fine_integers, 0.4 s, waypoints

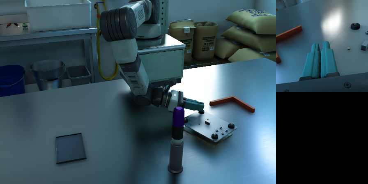R 339 73 823, 46 87 -18, 88 -47 0, 6. Camera 1160 -483 1364, -84 30 -44, 34 94 -1
33881,7342,82265,-17240,-10325,-14370,617

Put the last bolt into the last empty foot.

33907,7269,82266,-17247,-10323,-14370,1917
